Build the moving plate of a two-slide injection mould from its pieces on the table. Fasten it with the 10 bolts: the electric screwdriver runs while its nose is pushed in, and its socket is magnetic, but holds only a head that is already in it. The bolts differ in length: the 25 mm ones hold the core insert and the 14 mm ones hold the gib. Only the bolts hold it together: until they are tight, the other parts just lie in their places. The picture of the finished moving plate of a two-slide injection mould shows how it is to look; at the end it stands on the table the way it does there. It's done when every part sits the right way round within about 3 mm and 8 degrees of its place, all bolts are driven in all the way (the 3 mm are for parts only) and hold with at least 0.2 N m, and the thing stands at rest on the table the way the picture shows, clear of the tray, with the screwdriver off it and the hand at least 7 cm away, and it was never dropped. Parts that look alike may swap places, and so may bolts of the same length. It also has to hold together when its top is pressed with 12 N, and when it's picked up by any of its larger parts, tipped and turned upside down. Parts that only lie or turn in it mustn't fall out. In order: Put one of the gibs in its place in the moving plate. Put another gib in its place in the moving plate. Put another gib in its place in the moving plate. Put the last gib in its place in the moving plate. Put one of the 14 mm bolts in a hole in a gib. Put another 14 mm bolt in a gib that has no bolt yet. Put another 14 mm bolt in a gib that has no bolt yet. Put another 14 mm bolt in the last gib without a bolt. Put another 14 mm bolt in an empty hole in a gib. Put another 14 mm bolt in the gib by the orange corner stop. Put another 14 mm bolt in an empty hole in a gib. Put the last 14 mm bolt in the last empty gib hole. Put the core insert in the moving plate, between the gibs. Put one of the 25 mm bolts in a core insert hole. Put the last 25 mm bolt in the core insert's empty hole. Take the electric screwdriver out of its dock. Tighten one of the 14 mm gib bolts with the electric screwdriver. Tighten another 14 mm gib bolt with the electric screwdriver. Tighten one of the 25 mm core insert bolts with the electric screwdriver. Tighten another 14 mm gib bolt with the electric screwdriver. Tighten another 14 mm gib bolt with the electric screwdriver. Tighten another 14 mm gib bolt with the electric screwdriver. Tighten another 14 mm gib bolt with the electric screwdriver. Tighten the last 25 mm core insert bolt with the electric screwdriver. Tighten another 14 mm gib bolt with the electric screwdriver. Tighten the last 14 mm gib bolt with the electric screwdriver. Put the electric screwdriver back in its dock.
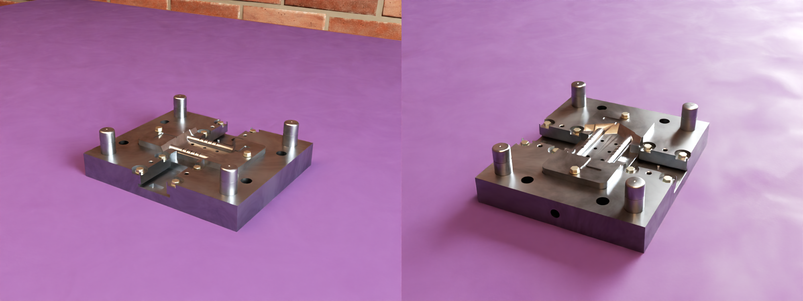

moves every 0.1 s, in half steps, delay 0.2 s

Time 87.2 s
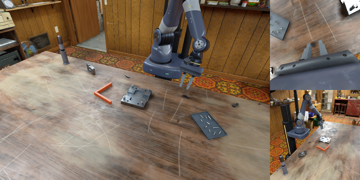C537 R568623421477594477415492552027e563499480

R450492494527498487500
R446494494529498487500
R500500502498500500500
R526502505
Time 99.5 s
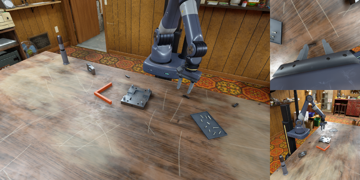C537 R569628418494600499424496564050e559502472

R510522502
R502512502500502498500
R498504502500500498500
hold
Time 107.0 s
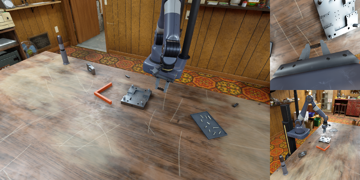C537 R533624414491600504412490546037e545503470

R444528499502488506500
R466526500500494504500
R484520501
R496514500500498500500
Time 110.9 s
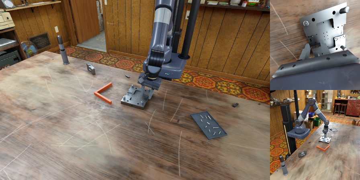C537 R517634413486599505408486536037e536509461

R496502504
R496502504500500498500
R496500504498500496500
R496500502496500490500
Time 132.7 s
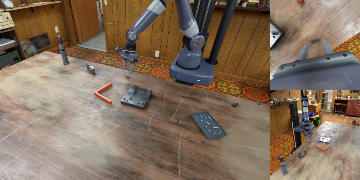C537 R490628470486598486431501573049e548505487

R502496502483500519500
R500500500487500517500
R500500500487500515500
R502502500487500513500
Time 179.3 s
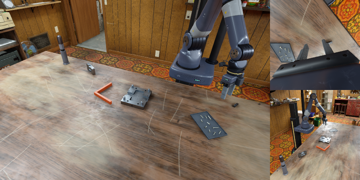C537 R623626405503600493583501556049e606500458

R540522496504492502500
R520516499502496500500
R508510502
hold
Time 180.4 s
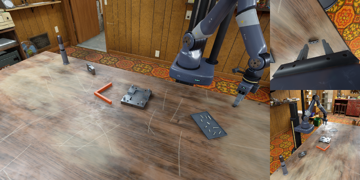C537 R639633404500600500576500565049e616507450

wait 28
R498498500500496500500
R498496500500492500500
R498496500500484500500
R498494502500476500500
R496494502500470500500
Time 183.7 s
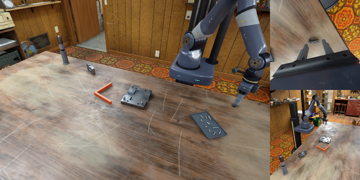C537 R638632404500600500573500569049e616506450

R496494502500466500500
R496494502500464500500
R498494502500462500500
R498496502500462500500
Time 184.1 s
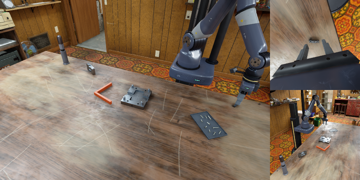C537 R638631404500600500555500584049e616506450

R500496502500464500500
R498496502500464500500
R498496502500464500500
R498496502500464500500
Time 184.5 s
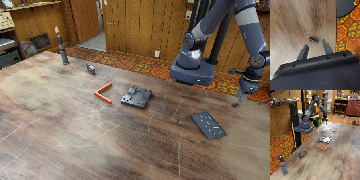C537 R638631404499600500529500596049e616506451

R498496500500464500500
R498496500500464500500
R498498502500464500500
R498498502500462500500
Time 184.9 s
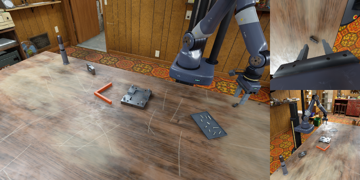C537 R638630404499600500501500600049e615505451

R498498502500462498500
R498498500500464498500
R498498502500464500500
R498498502500464500500
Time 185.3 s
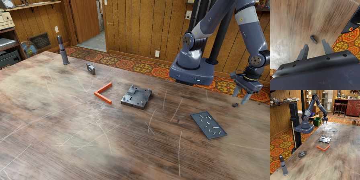C537 R638630404500600500473500596049e615505452

R498498502500464500500
R498498500500464500500
R498498500500464500500
R498498502500464500500
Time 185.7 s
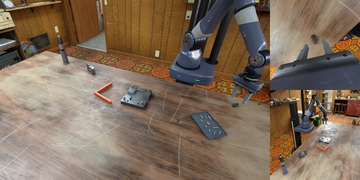C537 R638630404500600500448500585049e615505452

R498500502500464500500
R498500502500464500500
R498500502500464500500
R498500502500462500500
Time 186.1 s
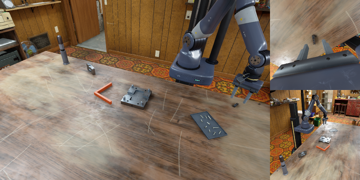C537 R637630404499600500426499567049e615505452

R498500502500464500500
R498500500500464500500
R496500502500464500500
R496500502500464498500
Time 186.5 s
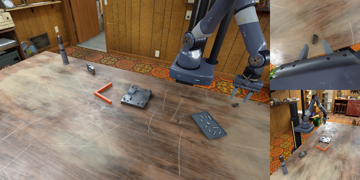C537 R637630404499600500410499544049e615505452

R498502502500462498500
R498502502500464500500
R498502502500464500500
R498502502500464500500
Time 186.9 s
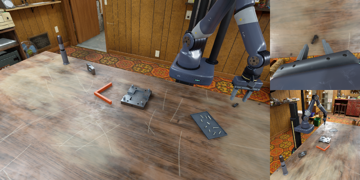C537 R637631404500600500402500517049e615505451

R498504502500464500500
R496504502500464500500
R496502502500464500500
R498502500500464500500
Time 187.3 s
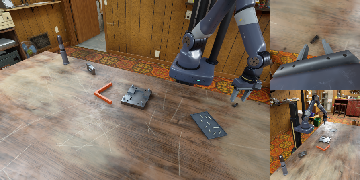C537 R637631404500600500401500490049e615505451

R498504500500462500500
R498506502500462500500
R498506504498466500500
R498506502498470500500
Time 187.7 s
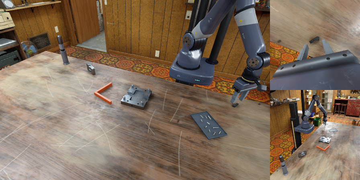C537 R637632404500600501408500462049e615506450

R498506502500474500500
R498506502500482500500
R498504502500490500500
hold
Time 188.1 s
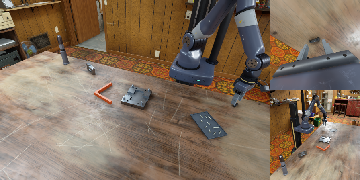C537 R636634405500600500418500443049e616507449

hold
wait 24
R500502500
R500510500500498498500
R498516500
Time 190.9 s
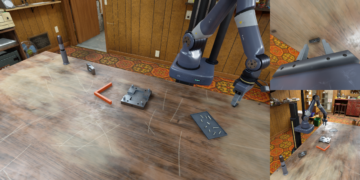C537 R636634405499600500420500441049e616507449

R498518500
R500514500
hold
R498500502
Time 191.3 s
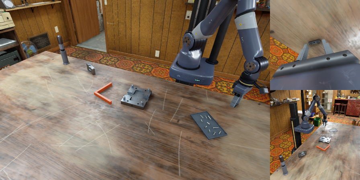C537 R636638404500600500420500440049e617508447

R498500502500500500460
R498500502500500500460
R500498502500500500460
R500498502500500500460
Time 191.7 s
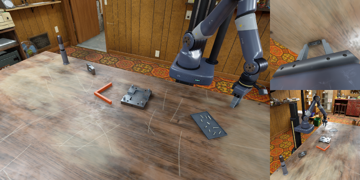C537 R637639404500600500420500440045e617509446

hold
hold
R498498500
hold
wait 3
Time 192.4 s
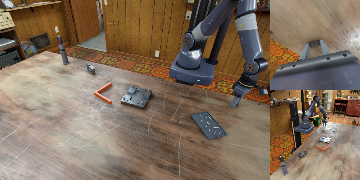C537 R637639404500600500420500440038e617509446

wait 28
R498496502
R498490502
R492482502498502500500
R482472501498504500500
R462466502500508502500
R440464503500514502500
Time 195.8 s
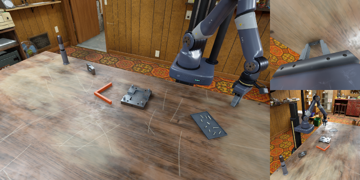C537 R636637405500600500420500440038e616508448

R420464504500518502500
R408468504500522504500
R402476505500524504500
R398480507500524504500
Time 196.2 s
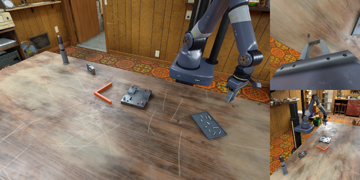C537 R624629405499600500414499448038e608503453

R396482507500524506500
R396484507498524506500
R396486507498526506500
R398488505500526504500
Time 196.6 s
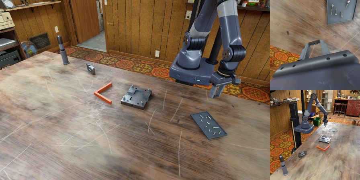C537 R602625405497600500407497465038e599500457

R398492505500524504500
R394496507500524506500
R394498509498526506500
R396502509498526506500
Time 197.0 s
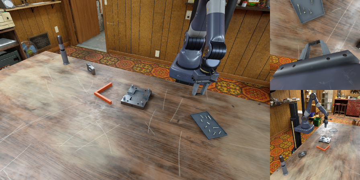C537 R580622406494600501402494483038e590499460

R394502509500524506500
R396500505500524504500
R396502503500524504500
R396506503498524506500
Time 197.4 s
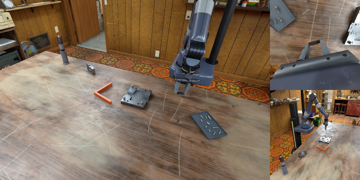C537 R557622408491600502400491502038e581500459

R398510503498526506500
R400514505500524504500
R406520504500522504500
R422522506500518504500
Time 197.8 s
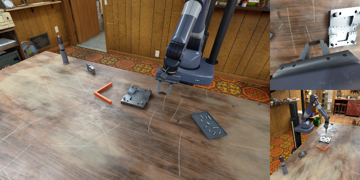C537 R535624408489599503403488521038e571504456

R442522505498514504500
R464524504498508502500
R482520503500504502500
R494512500
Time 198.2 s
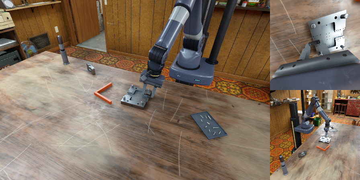C537 R518628409487599504407487534038e561509452

R498506500
R500502500
hold
hold
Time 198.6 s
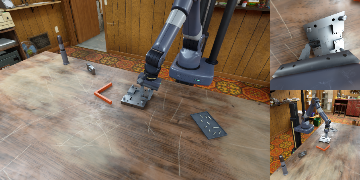C537 R515632409487599505408486536038e559511451

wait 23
R500502500
R498508500500500498500
R498510500
R498508502
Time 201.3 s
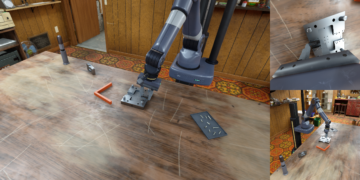C537 R515632409487599505408486536038e559512450

R500506500
R500504498
R498502500
R498502502
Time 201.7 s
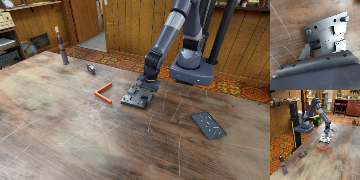C537 R515634408488599505408487536038e557513449

R496502502
R496502502
R496502502
R496500502498502496500
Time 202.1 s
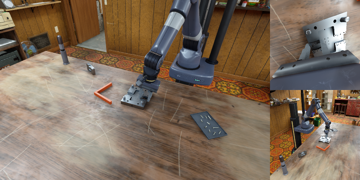C537 R514635408488599505408487536038e557513449

R498500502496502490500
R498500500493500488500
R500500500493500486500
R500500500495500488500
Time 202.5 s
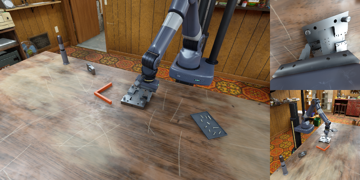C537 R514635408493600503407493537038e556514450

R500500500496500492500
R500500500498500498500
hold
hold
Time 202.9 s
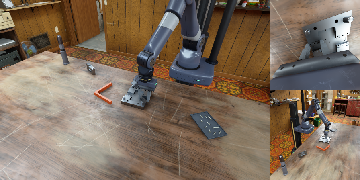C537 R514635408501600500407501537038e553515451

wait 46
R500500500
R502502500
R502504500500500500514
R502502500500500500508
R500502502
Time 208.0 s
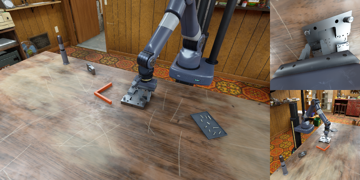C537 R514635408500600500407500537038e553515450

hold
hold
hold
hold
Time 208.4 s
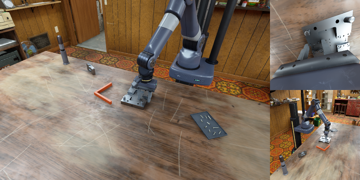C537 R514636408500600500407500537046e553515450

R500496502
R500494502500500500503
R502488500
R504480500498500500491
R514468495494496500500
R528460491490490498490
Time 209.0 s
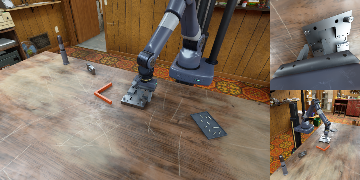C537 R514635408500600500407500537049e553514451

R545460482484484499500
R561464473480480499495
R571470471476476499500
R577476470472474499495
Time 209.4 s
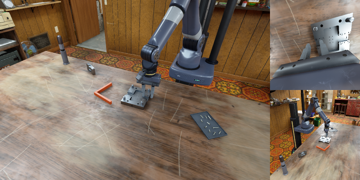C537 R520627406501600492405503530033e559509455

R579482470472474499500
R577488470474474497495
R575492471474474497500
R575496473474474497497
